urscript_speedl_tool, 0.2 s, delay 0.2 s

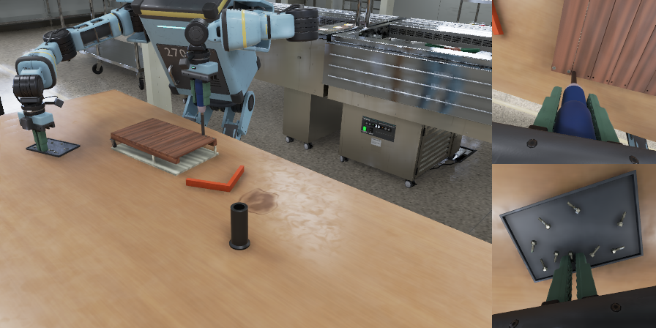R -676 604 1356, 0 100 0, 88 0 -48, 8. L -141 441 1347, 1 100 0, -79 0 61, 34. Base. Camera 619, 0 44 90, 100 0 0

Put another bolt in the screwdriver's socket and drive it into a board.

speedl(in_tool([0.000, 0.000, 0.000, 0.00, 0.00, 0.00]), a=5) # right
rq_move(234) # right
speedl(in_tool([0.000, 0.000, 0.000, 0.00, 0.00, 0.00]), a=5) # left
rq_move(208) # left
set_base([0.000, 0.000, 0.00])
